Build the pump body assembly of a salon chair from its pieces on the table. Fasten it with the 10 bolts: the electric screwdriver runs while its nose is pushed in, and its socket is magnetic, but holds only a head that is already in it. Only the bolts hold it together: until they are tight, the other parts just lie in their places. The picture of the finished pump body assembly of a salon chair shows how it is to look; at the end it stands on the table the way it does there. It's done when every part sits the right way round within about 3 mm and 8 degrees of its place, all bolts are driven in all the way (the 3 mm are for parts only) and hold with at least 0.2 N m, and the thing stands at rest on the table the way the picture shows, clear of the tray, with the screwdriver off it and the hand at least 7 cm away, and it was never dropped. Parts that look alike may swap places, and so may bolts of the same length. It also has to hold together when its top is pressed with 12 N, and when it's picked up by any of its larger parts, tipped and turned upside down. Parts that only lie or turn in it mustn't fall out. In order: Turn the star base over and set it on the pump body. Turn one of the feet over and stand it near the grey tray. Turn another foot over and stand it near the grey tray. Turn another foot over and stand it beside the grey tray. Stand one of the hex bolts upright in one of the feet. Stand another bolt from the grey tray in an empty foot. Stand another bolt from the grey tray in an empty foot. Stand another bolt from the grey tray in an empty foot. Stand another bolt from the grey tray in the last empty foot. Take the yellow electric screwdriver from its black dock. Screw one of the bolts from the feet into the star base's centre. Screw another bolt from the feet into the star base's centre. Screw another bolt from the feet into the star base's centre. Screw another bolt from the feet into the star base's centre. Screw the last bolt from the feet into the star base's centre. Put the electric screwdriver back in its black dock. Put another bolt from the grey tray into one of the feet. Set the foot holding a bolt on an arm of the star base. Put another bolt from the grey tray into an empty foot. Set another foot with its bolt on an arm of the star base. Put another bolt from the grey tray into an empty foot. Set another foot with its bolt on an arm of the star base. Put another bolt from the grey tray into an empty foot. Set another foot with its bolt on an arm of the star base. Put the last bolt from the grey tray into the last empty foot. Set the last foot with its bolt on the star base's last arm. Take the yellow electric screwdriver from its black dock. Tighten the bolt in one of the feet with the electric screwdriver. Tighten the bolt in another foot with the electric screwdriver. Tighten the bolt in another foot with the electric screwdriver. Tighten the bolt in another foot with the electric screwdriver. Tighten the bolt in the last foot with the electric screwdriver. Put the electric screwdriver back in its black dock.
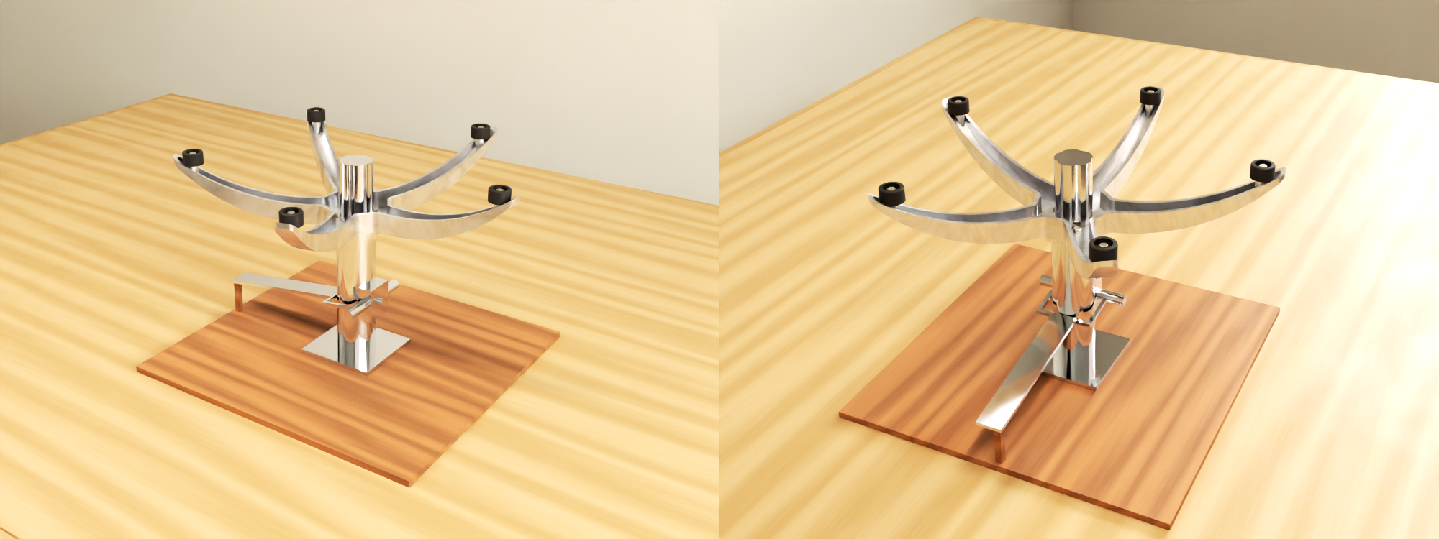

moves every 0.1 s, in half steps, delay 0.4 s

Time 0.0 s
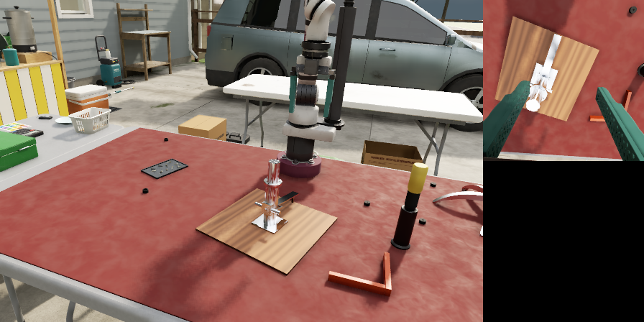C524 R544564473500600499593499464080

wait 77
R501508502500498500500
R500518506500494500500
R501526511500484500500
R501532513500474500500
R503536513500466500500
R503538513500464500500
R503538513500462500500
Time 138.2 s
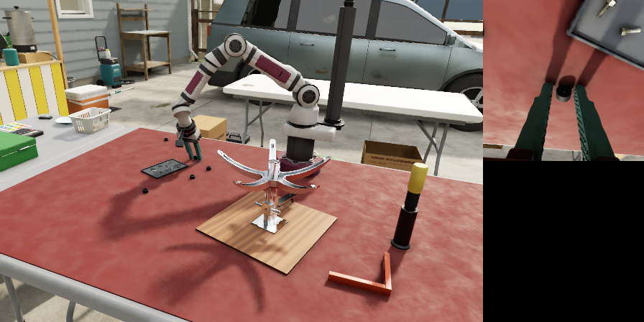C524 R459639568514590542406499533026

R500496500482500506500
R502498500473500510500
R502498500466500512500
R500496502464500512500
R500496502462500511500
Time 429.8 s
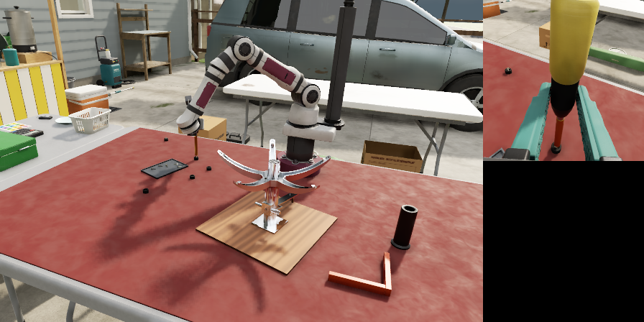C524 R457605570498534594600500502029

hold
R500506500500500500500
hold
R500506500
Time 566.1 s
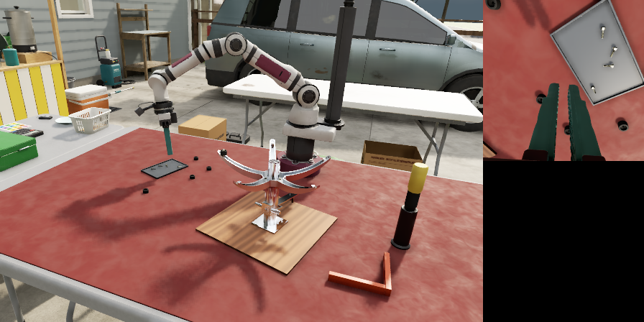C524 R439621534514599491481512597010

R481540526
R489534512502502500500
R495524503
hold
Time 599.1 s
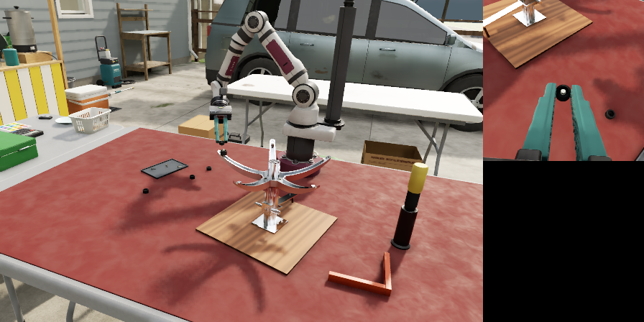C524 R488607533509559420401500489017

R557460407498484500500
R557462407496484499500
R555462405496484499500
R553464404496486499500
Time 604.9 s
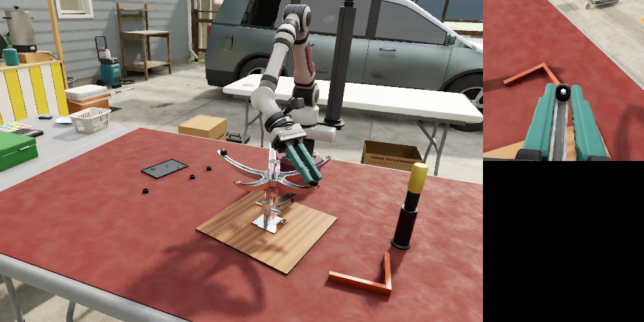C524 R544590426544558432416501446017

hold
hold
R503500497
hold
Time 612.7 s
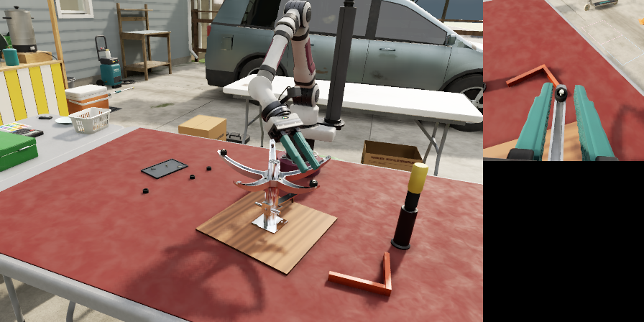C524 R541583429544558432416500445025

R443504562491466518500
R448504557491464520500
R451504554491464520500
R454504552491464520500
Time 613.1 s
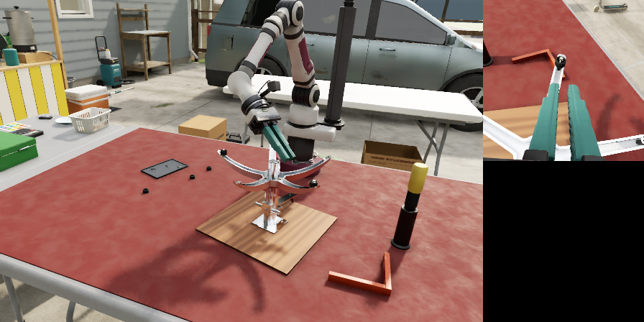C524 R530583442549559435425491435010

R454504550491464520500
R454504550491464520500
R452504552491464520500
R452506552491464518500
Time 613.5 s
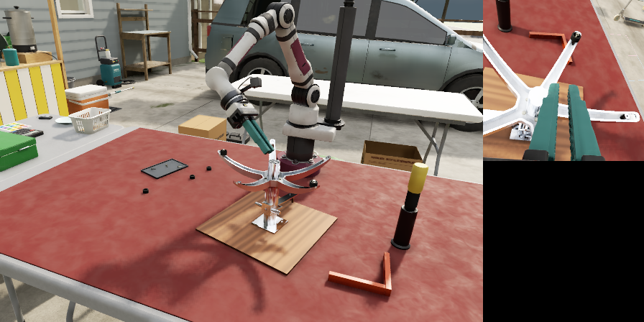C524 R519584454555562444445476420010

R454506550491464518500
R454508550491464520500
R454508550491464520500
R454510550491464520500
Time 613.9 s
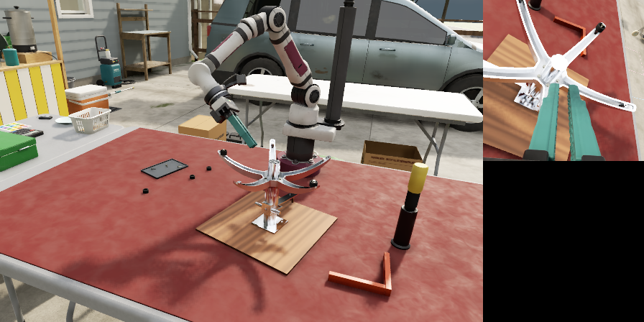C524 R509584464559566453470464412010

R454510550491464520500
R454512550491464520500
R454512550491464520500
R452514550491464520500
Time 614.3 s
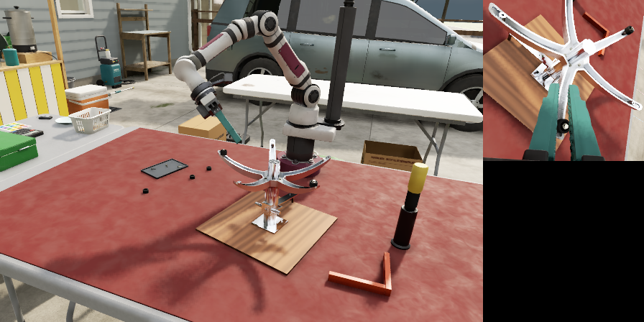C524 R500585473560571462494457410010

R454514550491464520500
R454516550491464520500
R455518548491464520500
R454520550491464520500
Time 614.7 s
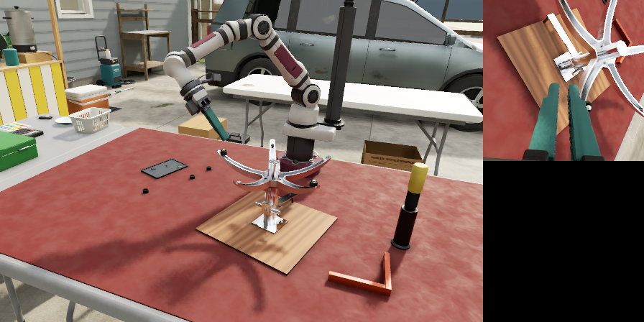C524 R490587483558576471522451416010

R455522548491464520500
R455524548491466520500
R455526546491466520500
R457526547491464520500
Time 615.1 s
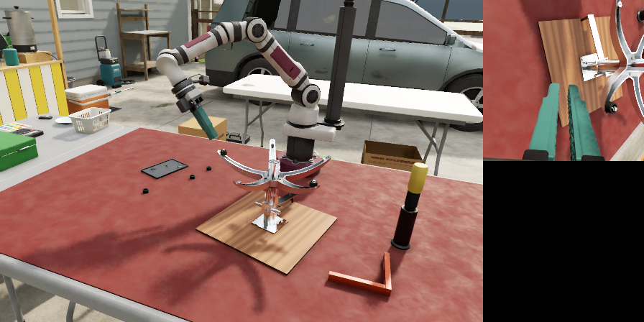C524 R481590493553582479549451428010

R457528547491464520500
R457528547491464520500
R457530547491464520500
R457530547490466522500
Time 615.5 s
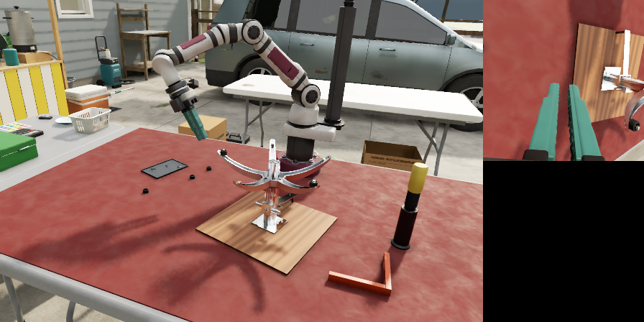C524 R470595504545588485573455449010

R458532545490466522500
R460532544491466520500
R460534544491464520500
R458536543491466520500
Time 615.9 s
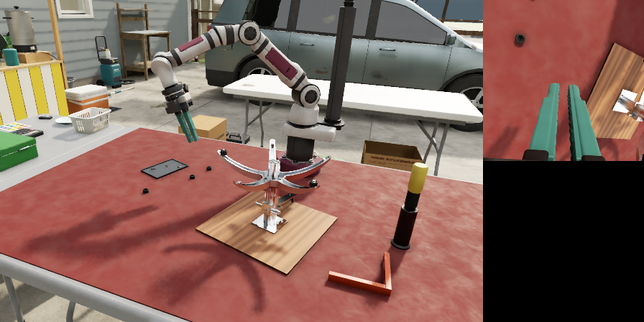C524 R462601514535593489589463473010

R458538543491466520500
R460538545490466522500
R454544550490466522500
R449552555491466520500
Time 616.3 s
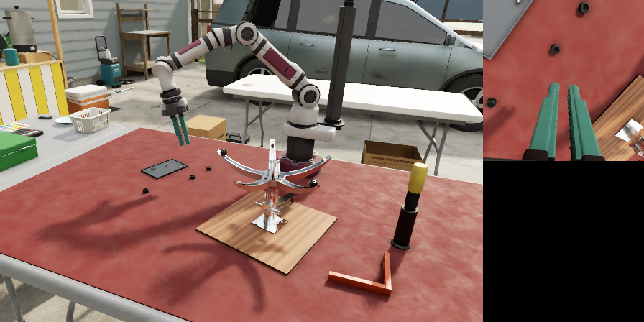C524 R453608522525596489597475498010

R446558559494472517500
R446562559494478515500
R455560548497486512500
R464556536498492508500
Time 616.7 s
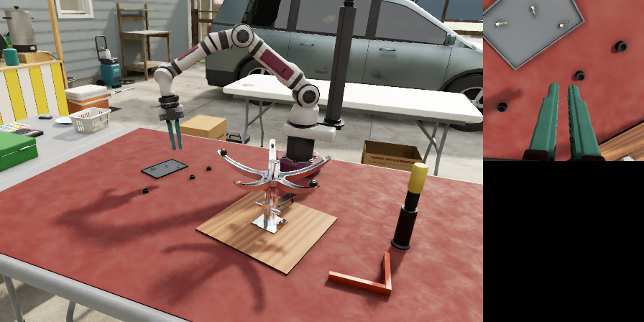C524 R444616532514598486597489523010

R478544521
R489534510
R497520503
hold
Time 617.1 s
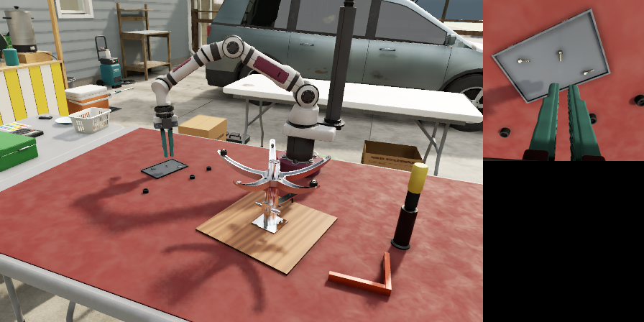C524 R436627542509598484593498536010

hold
hold
hold
hold
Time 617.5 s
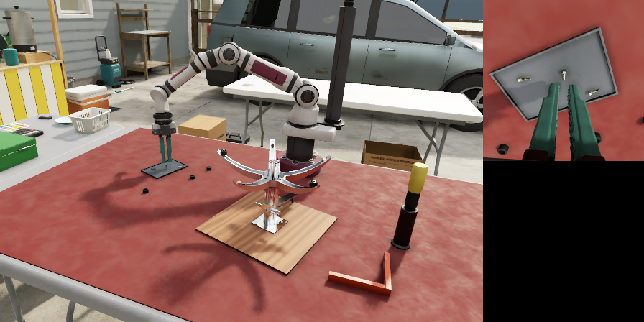C524 R433634545507598484593499537010

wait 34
R497502505
R495504511
R493508519
R490510522
R492514516
R496516509
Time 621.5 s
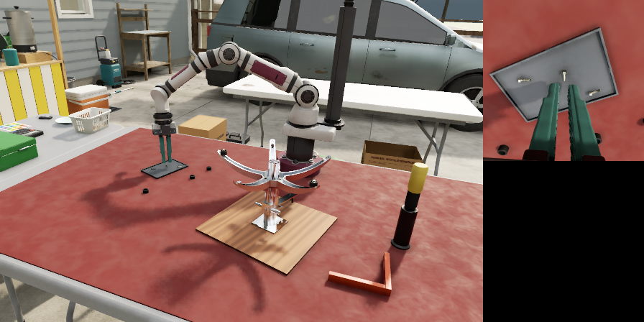C524 R433634545507598484593500537010

R499514504
R500512502
R500508500
R500506500
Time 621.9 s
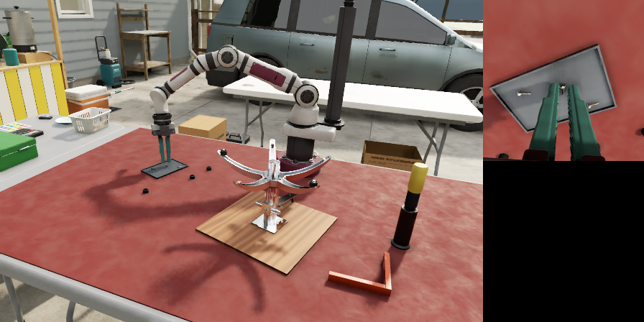C524 R431637549507598484593499537010

hold
R500502500
hold
R500504500500500500490
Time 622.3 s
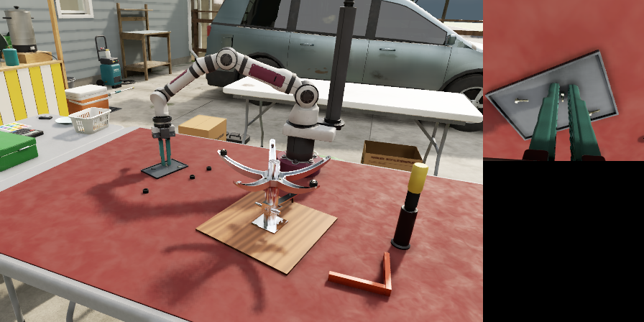C524 R431639549507598484593499537010

hold
hold
hold
hold
hold
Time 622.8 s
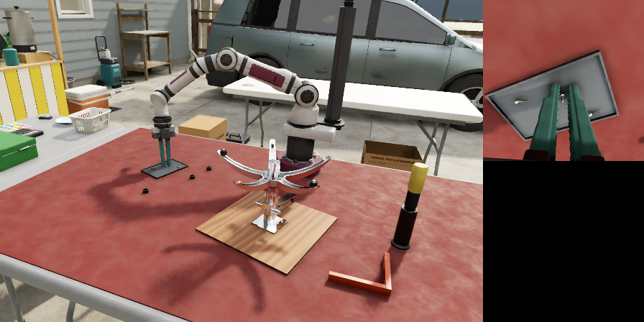C524 R431639549507598484593500537010

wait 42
R500502500
R500494500
R499482498
R496472493499506498500
R495472486495516495500
R495482480488530491500
R496492474483544487500
R497500472478556482500
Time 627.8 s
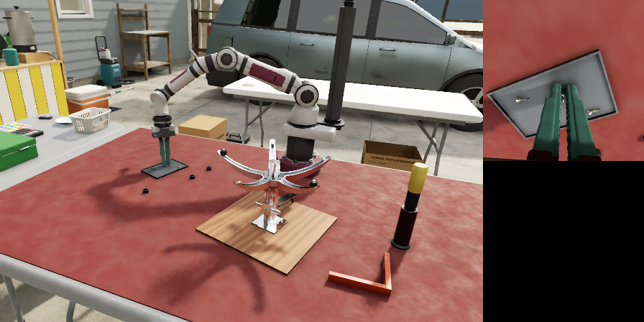C524 R431638549507598484593500537006

R499500473475566477500
R501502473474570471500
R499502473473572468500
R500502469473572466500
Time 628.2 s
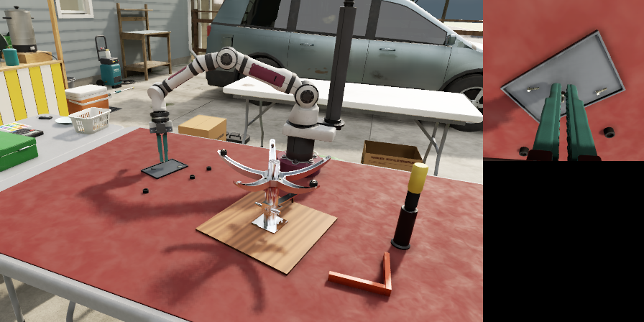C524 R430634546509597476598496518006

R500498469474570465500
R500498467475568461500
R500498467475566459500
R498496467475566459500
